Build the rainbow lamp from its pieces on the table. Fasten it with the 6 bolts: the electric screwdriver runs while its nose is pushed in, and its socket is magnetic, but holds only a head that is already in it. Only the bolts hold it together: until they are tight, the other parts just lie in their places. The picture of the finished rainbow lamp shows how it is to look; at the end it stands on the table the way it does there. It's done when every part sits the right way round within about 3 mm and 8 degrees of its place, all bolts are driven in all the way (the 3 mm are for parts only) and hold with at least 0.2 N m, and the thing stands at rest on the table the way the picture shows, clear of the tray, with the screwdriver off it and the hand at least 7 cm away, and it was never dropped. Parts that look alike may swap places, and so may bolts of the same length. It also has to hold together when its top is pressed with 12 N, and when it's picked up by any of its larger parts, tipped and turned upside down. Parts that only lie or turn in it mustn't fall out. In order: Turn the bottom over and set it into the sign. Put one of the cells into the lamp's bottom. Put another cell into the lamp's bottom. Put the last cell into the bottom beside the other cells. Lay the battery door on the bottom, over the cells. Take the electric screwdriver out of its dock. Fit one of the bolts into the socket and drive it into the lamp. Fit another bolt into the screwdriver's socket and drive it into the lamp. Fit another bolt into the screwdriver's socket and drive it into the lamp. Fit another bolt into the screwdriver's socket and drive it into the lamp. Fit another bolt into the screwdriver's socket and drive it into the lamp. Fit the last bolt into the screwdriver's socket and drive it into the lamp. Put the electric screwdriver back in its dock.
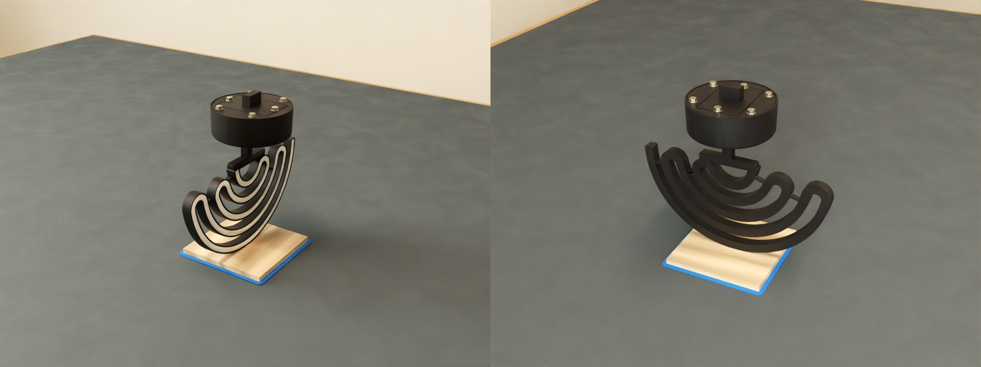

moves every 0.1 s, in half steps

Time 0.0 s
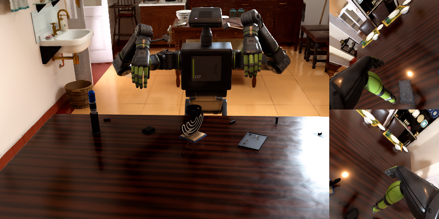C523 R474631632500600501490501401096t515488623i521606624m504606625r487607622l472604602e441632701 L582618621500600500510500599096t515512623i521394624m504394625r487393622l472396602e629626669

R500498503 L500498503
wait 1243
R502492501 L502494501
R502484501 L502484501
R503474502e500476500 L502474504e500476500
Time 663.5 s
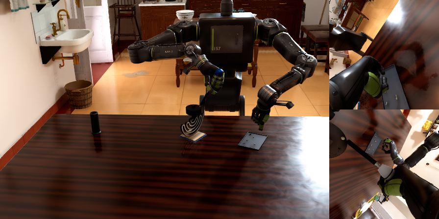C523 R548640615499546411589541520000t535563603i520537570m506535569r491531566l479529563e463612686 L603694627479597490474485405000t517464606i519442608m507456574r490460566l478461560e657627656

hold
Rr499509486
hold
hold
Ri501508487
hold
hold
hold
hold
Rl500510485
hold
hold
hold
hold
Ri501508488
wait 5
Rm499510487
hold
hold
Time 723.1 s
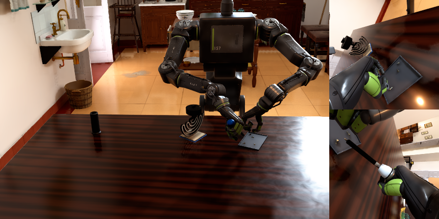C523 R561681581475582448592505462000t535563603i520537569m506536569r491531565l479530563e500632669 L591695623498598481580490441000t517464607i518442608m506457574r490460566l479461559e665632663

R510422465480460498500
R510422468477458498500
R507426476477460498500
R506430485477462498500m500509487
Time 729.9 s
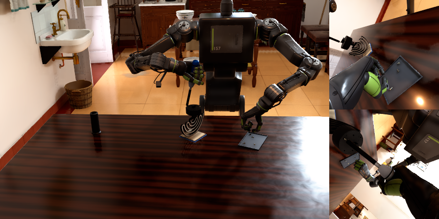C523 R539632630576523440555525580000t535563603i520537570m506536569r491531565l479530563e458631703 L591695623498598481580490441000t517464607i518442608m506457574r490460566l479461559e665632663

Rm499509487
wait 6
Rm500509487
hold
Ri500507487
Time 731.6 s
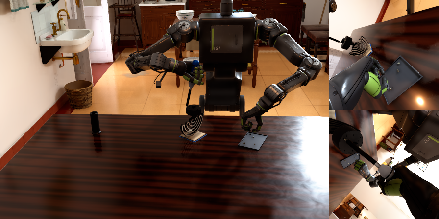C523 R539632630576523440555525580000t535563603i520537570m505536569r491531565l479530563e458631703 L591695623498598481580490441000t517464607i518442608m506457574r490460566l479461559e665632663

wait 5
Ri502507487
Rm500509487
hold
hold
Ri501507487
hold
hold
Rm499509487
Rl499509485
hold
hold
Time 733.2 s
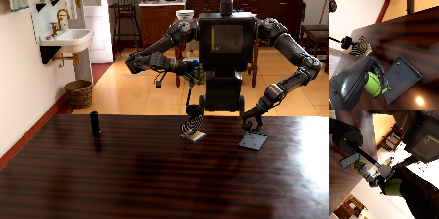C523 R539632630576523440555525580000t535563603i520537570m505535569r491531565l478530563e458631703 L591695623498598481580490441000t517464607i518442608m506457574r490460566l479461559e665632663

hold
hold
Rl500509485
Rm500509487
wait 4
Rl501510485
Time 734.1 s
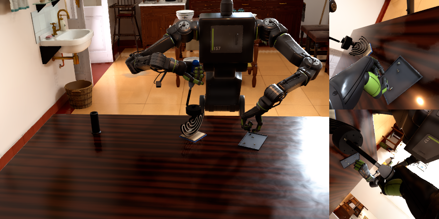C523 R539632630576523440555525580000t535563603i520537570m505535569r491531565l478530563e458631703 L591695623498598481580490441000t517464607i518442608m506457574r490460566l479461559e665632663

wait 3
Rm501509487
hold
hold
Rl500509485
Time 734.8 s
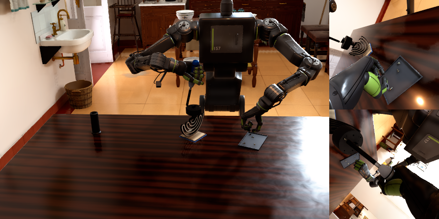C523 R539632630576523440555525580000t535563603i520537570m506536569r491531565l479530563e458631703 L591695623498598481580490441000t517464607i518442608m506457574r490460566l479461559e665632663

hold
hold
Rm500509487
Ri500507487
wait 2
R503498502l500509485
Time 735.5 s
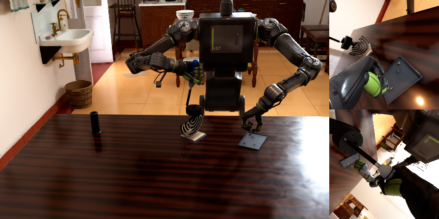C523 R539632630576523440555525580000t535563603i519537570m506536569r491531565l479530563e458631703 L591695623498598481580490441000t517464607i518442608m506457574r490460566l479461559e665632663

R504502501i501507487
R506504502m499509487
R506502502
R505500503
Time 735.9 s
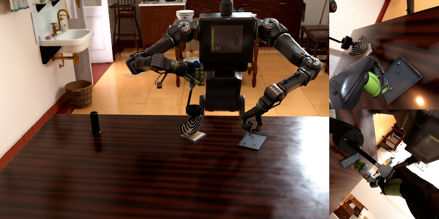C523 R540633630576523440555525580000t535563603i520537570m505536569r491531565l479530563e458631703 L591695623498598481580490441000t517464607i518442608m506457574r490460566l479461559e665632663

R505500503
R500500503
R494498501501500496500
R489494502501500488500
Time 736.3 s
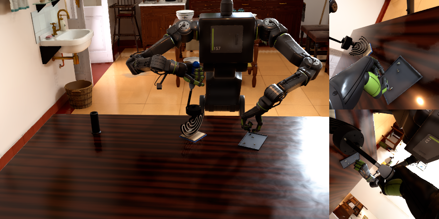C523 R539634630577521440556523580000t535563603i520537570m505535569r491531565l479530563e458632704 L591695623498598481580490441000t517464607i518442608m506457574r490460566l479461559e665632663

R483492503502500487500m500509487
R482490502501500484500r499511491
R480490501501500484500e508522510
R482490502500500486500i502507487
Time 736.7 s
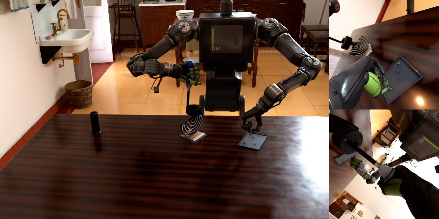C523 R534632630579512440558516580000t535563603i520537570m505536569r491531565l479530563e459635706 L591695623498598481580490441000t517464607i518442608m506457574r490460566l479461559e665632663

R487492501501500488500e511520505
R492492501501500491500
Rm501509487
hold
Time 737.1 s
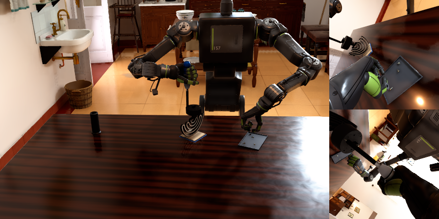C523 R532631630580508440559512580000t535563603i520537569m506536569r491531565l479530563e460638708 L591695623498598481580490441000t517464607i518442608m506457574r490460566l479461559e665632663

hold
Ri501507487r498511490
hold
hold
Rm500509487
hold
hold
hold
hold
Rm499509487
hold
hold
hold
hold
hold
Rm500509487r499511490
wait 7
Ri500507487
Rm501509487
hold
hold
Ri501507487
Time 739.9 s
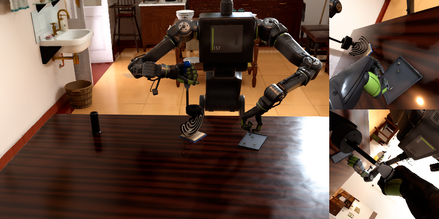C523 R532631630580508440559513580000t535563603i519537570m506535569r491531565l479530563e460638708 L591695623498598481580490441000t517464607i518442608m506457574r490460566l479461559e665632663

hold
hold
Rm500509487
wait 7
Ri502507487
Rm499509487
hold
Rl499509485
hold
Rr499511491
Ri501507487
hold
Rm500509487l500510485
hold
hold
hold
hold
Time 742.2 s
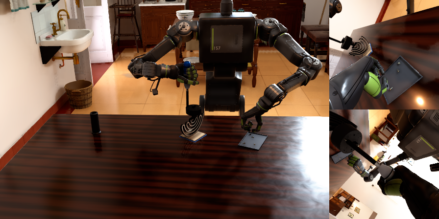C523 R532631630580508440559513580000t535563603i520537569m505535569r491531565l478530563e460638708 L591695623498598481580490441000t517464607i518442608m506457574r490460566l479461559e665632663

hold
hold
Rr498511490
hold
Rm501509487
Rl500510485
hold
hold
Rl501510485
Rm500509487l500510485
Rr499511490
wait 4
Ri500507487
Rm499509487
Rl500509485
